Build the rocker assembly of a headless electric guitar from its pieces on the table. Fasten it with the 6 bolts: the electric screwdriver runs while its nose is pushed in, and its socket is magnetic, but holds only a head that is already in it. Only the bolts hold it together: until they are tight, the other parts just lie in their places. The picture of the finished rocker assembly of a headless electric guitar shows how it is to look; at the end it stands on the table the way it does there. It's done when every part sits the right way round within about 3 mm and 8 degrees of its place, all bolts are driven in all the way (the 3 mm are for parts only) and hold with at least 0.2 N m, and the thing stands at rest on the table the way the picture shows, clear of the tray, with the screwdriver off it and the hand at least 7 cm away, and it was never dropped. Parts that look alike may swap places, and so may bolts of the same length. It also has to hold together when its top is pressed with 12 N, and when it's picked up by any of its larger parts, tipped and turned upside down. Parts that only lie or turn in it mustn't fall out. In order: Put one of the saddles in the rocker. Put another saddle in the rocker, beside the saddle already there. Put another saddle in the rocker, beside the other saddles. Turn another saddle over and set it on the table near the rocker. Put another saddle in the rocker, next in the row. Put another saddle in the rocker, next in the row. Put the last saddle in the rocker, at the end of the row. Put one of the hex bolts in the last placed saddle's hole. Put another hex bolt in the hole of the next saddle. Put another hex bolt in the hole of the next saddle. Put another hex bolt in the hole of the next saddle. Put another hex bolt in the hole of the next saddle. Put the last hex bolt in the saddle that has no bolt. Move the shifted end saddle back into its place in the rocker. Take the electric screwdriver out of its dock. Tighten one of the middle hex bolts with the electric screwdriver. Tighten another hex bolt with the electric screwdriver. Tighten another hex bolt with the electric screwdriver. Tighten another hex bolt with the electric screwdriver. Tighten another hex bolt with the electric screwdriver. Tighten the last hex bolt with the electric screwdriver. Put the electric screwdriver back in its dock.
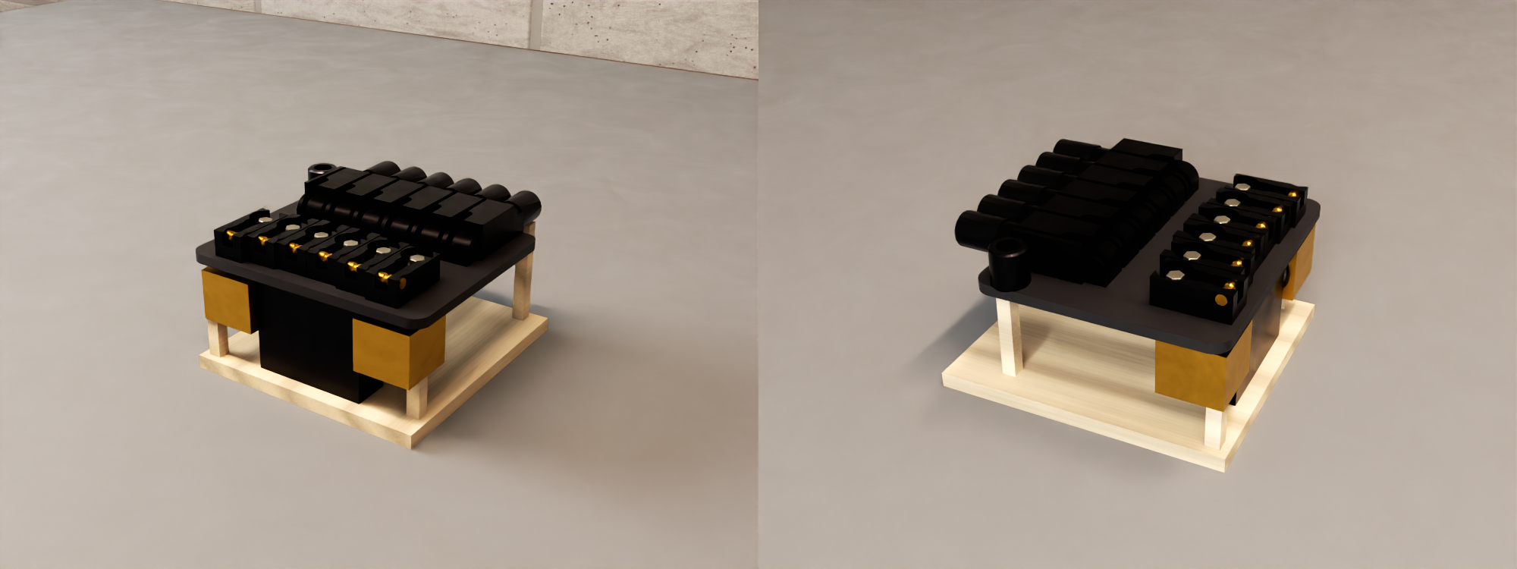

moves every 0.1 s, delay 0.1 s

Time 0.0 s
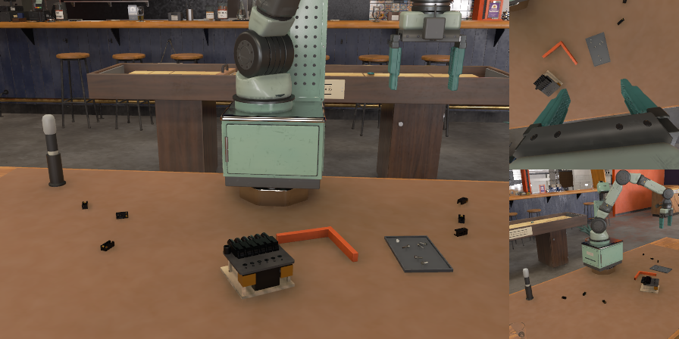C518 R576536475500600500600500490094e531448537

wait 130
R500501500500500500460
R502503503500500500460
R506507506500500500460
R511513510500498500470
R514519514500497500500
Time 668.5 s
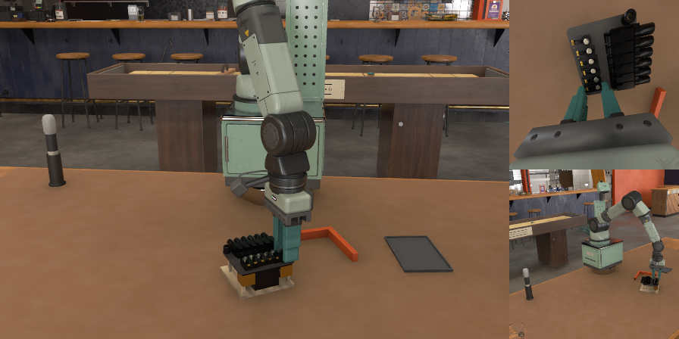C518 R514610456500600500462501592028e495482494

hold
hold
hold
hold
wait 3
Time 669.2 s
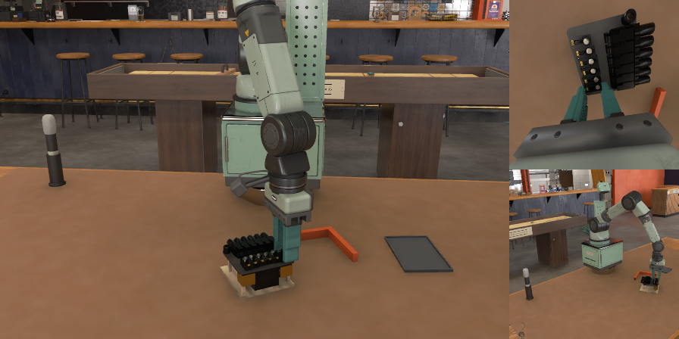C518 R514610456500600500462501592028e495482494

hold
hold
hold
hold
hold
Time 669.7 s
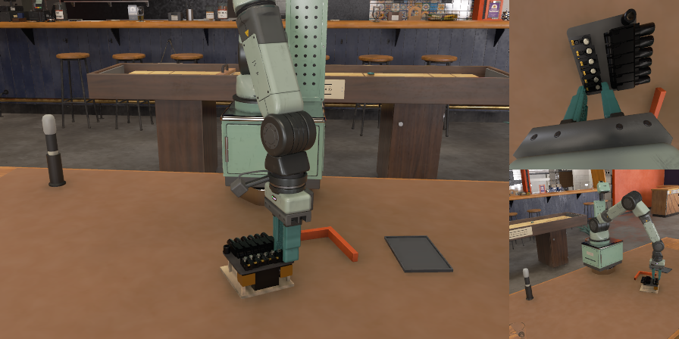C518 R514610456500600500462501592028e495482494

hold
hold
hold
hold
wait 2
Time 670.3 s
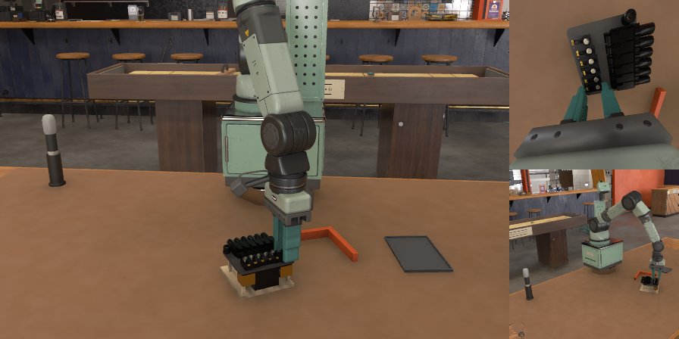C518 R514610456500600500462501592028e495482494

hold
hold
hold
hold
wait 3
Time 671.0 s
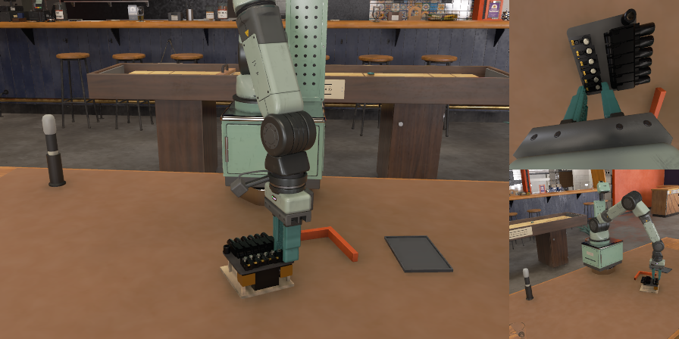C518 R514610456500600500462501592028e495482494

hold
hold
hold
hold
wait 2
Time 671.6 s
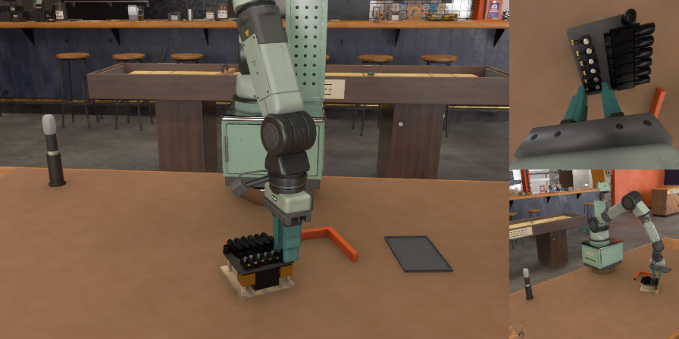C518 R514610456500600500462501592028e495482494

hold
hold
hold
hold
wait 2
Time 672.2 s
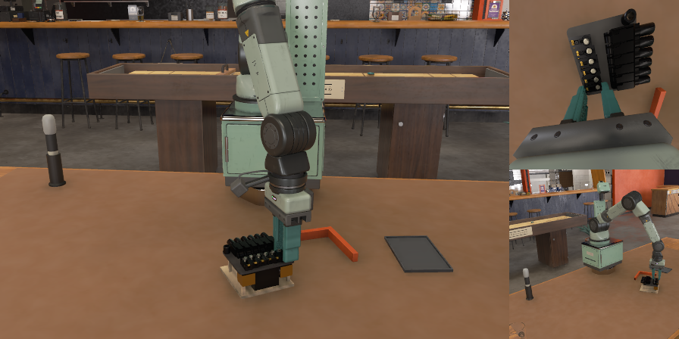C518 R514610456500600500462501592028e495482494

hold
hold
hold
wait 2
R500501501500500500514
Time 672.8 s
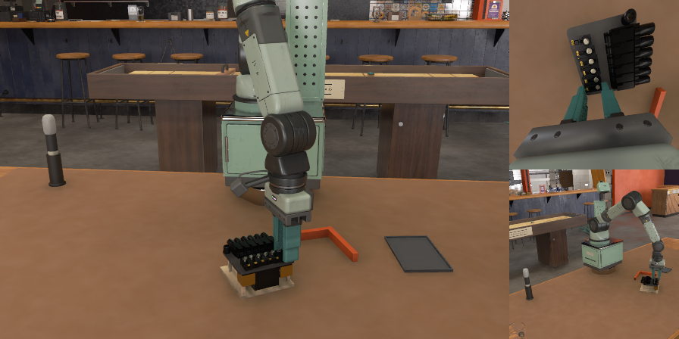C518 R514610456500600500462501592028e495482494

R500501501500500500505
hold
R500500501
hold
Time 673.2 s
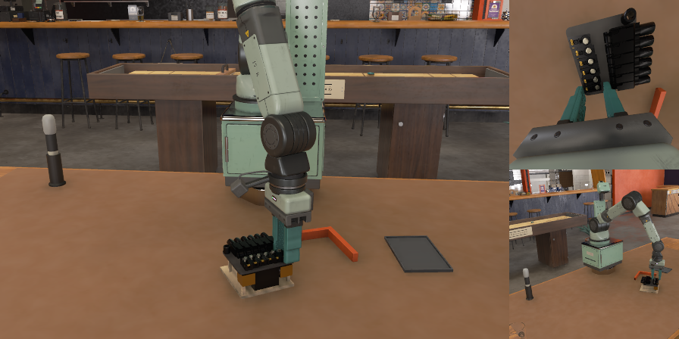C518 R514611456500600500462500592033e495482494

hold
hold
hold
hold
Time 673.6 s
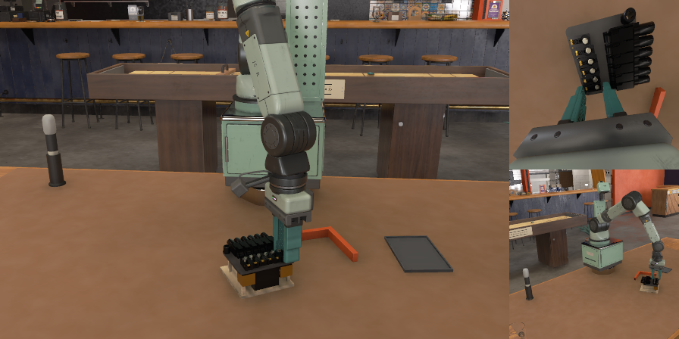C518 R514611456500600500462500592033e495482494

hold
hold
hold
hold
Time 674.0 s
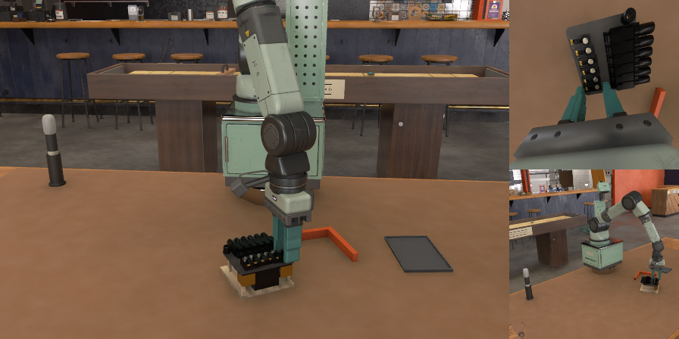C518 R514611456500600500462501592033e495482494

hold
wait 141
R500500500500500500505
R500496500
R500490500500500500531
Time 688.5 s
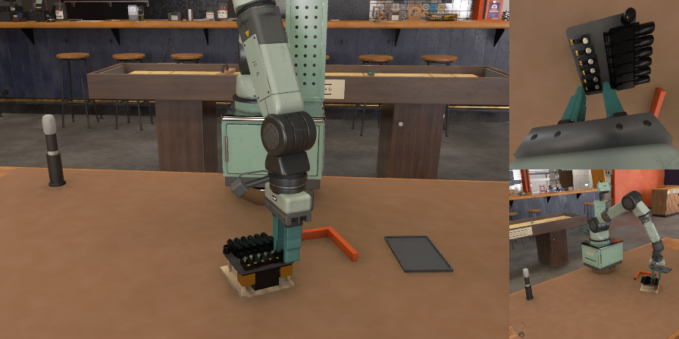C518 R514611456500600500462500592038e495482494

R498483501
R493478504501501501500
R484475508
R475476513500502500500
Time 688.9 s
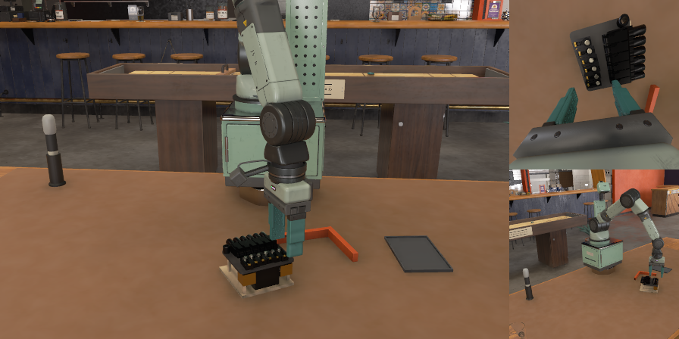C518 R513603457500600500463500593064e492475498

R463479519500503499500
R457483522500504500500
R452486524500506500500
R451488525501507500500
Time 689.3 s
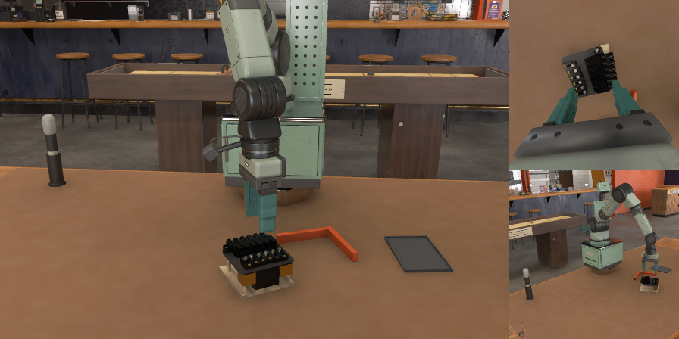C518 R500596463500600499466501594064e484469506

R449490526501509500500
R451491526500510500500
R450491527500512500500
R450492527500513500500
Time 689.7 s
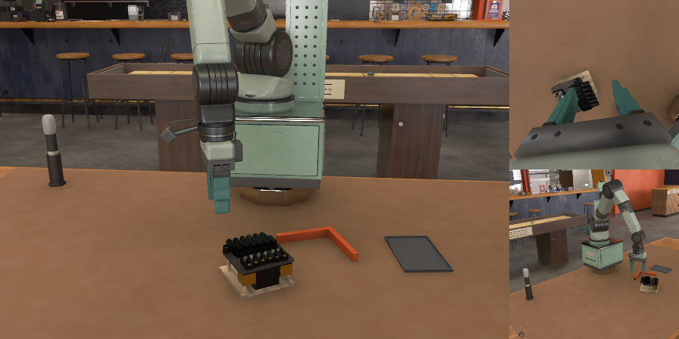C518 R479591474500600500477500597064e474463516

R451492526500513500500
R450493527501514500500
R450492526501514500500
R450492526500514501500
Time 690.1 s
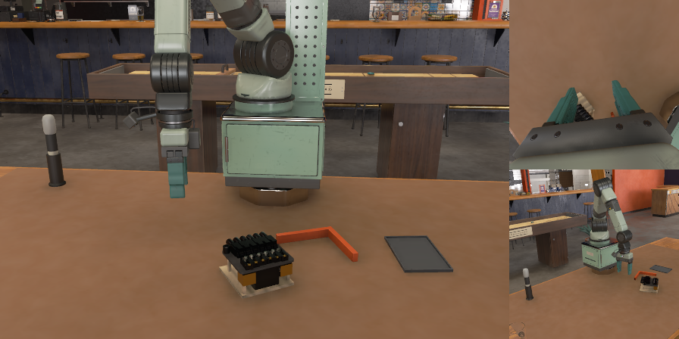C518 R456588486500600500499500600064e462460530

R450491528500514501500
R451491530500514500500
R453491531500514500500
R454490532500514500500
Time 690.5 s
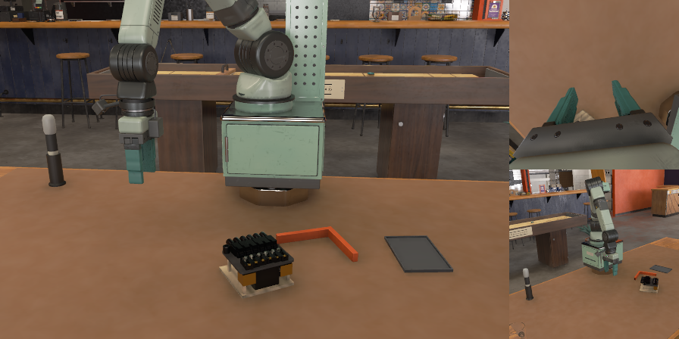C518 R439585496500600500516500599064e457459538

R456490533500513500500
R456491536500514500500
R458492538501514500500
R459491540501514500500
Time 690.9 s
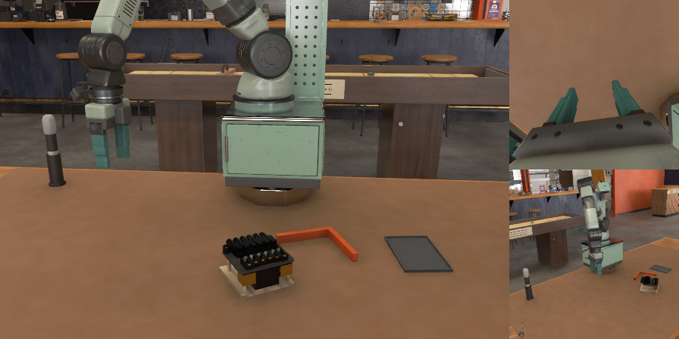C518 R418580511500600499537500593064e450458552

R461491541500514501500
R462491542500514501500
R463491543500514500500
R464491544500514500500
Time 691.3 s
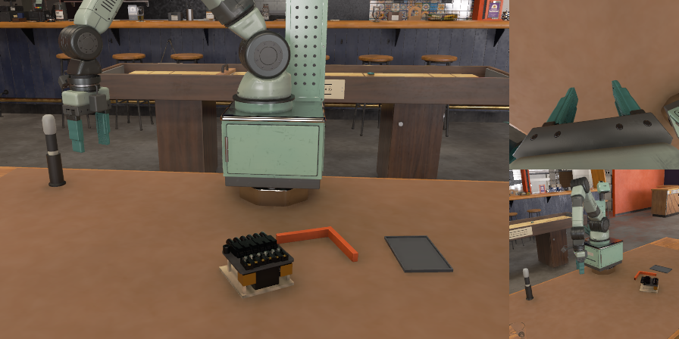C518 R404577526500600500553500585064e448458559

R464491546500514500500
R466492543500513500500
R465492545501513500500
R465492543501513500500
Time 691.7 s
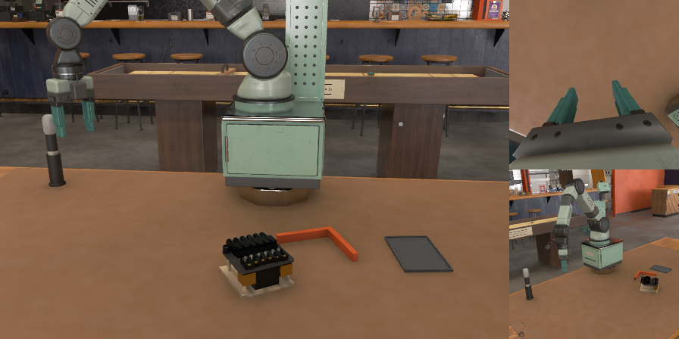C518 R388573546500600500570500571064e444461570

R465492543500511500500
R465492544500510500500
R466491544500508501500
R466491544500507501500
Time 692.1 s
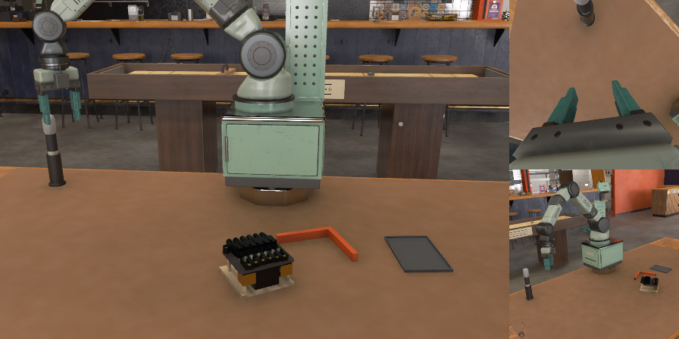C518 R373569564500600500580500560064e439466578

R467492543500506500500
R470493539500504500500
R476495531500502500500
R480496527
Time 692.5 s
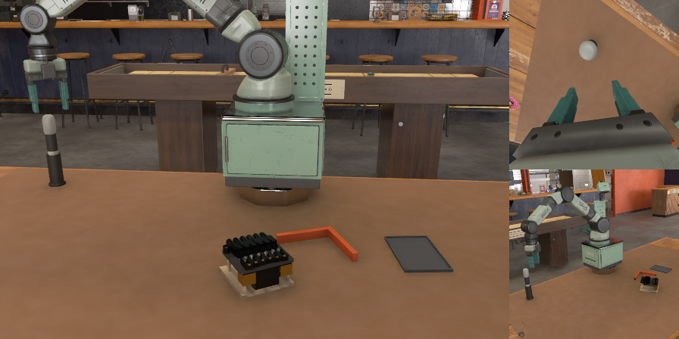C518 R360566581500600500584500554064e433473584

R485497519
R489498515
R493498509
hold
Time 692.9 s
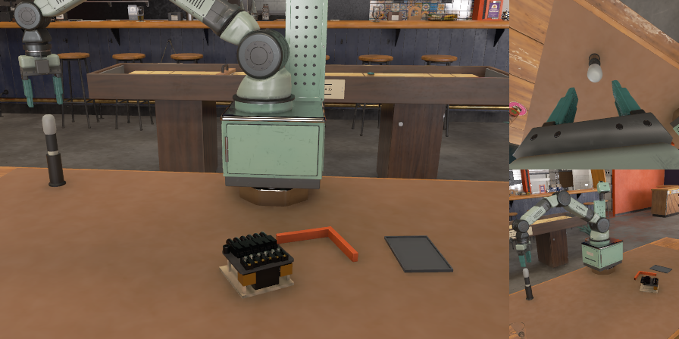C518 R355565588500600500585500553064e431478587

hold
hold
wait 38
R500503501500500500488
R500507502
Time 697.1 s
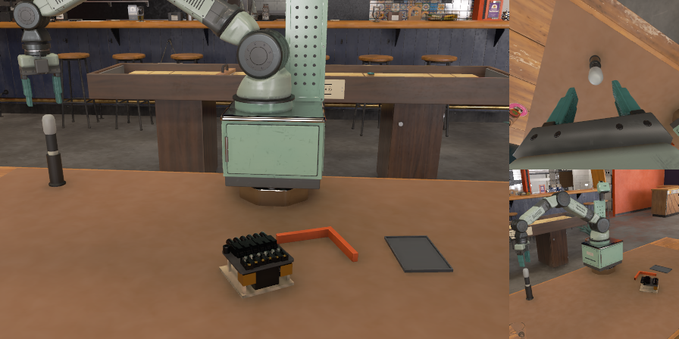C518 R354565588500600500584500553064e431478587

R500515504
R500524506
R501533505
R501537503
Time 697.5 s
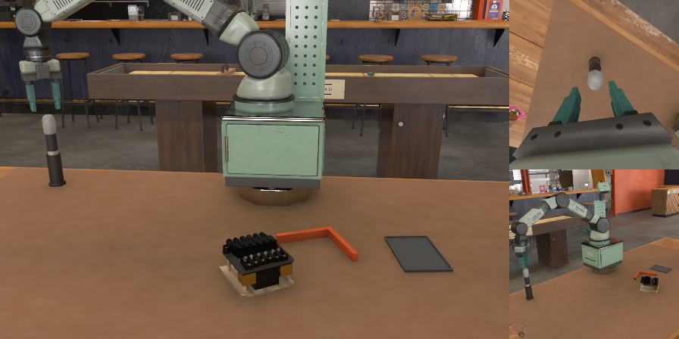C518 R354572590500600500584500554052e428481588

R500536501
R499532500
R500527500
R500522500
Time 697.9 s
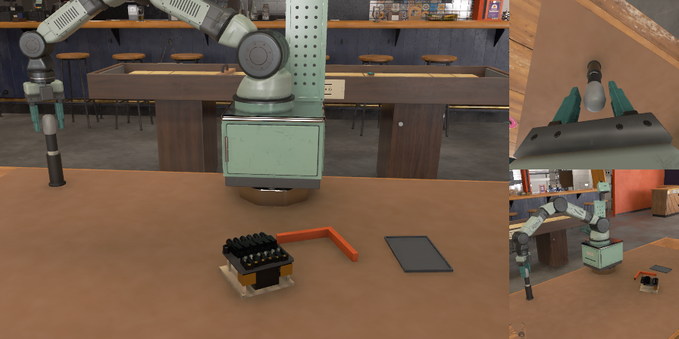C518 R354585591500600500584500553052e425487589

R500516500
R500511500
R500506500
hold
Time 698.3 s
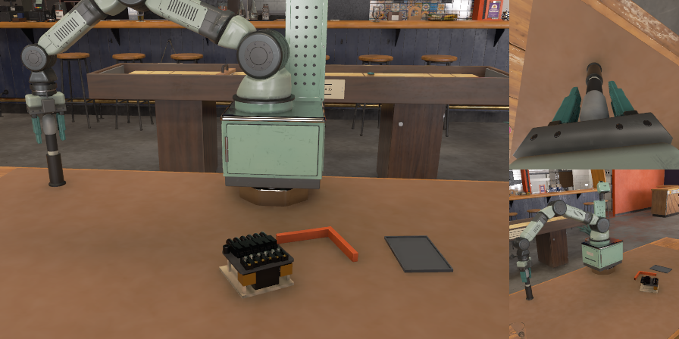C518 R354592591500600500584500554052e423491589

R500501500
R500500500500500500460
R500500500500500500460
R500500500500500500460
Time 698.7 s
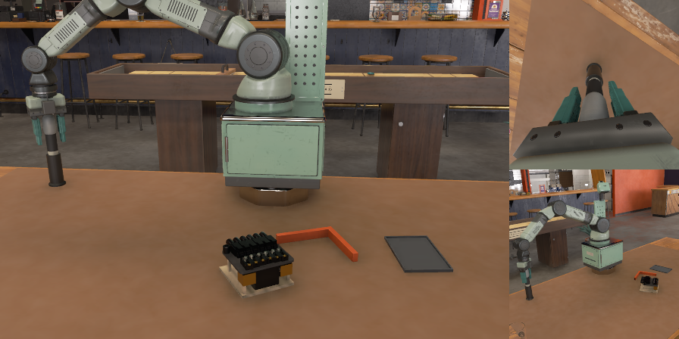C518 R354593591500600500584500554040e423491589

R500500500500500500460
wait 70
R500498500
R500492499
R500484499
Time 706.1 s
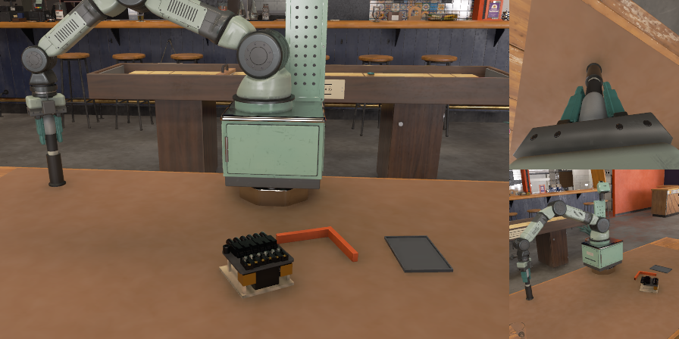C518 R354592591500600500584500554035e424490589

R499473500
R499466501
R500458501
R501457500
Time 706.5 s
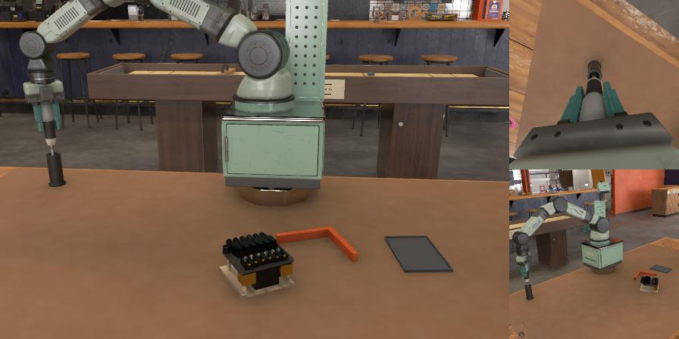C518 R354579591500600500584500554035e427484589

R500460500
R502469498
R507478494
R514486487
